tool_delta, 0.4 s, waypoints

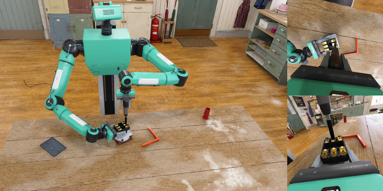R -95 1083 1114, 78 26 56, 58 0 -81, 66. L -66 905 1138, 2 100 0, 99 -2 16, 34. Base. Camera 1166, 3 58 81, 100 -5 0

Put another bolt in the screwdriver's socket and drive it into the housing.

R500500500500500500490 L500500472500500500491 B500500500
